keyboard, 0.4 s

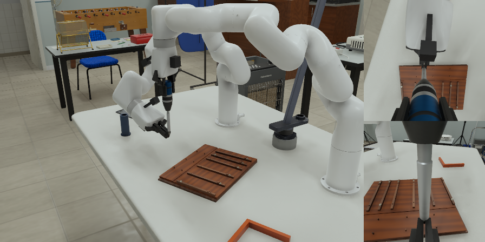R -83 553 1221, 70 37 -61, -66 0 -75, 2. L -64 373 1204, 1 100 1, 60 -1 80, 37. Camera 688, -1 39 92, 100 3 0

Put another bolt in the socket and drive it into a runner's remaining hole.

R> a1 f1 s1 z4 L> x10
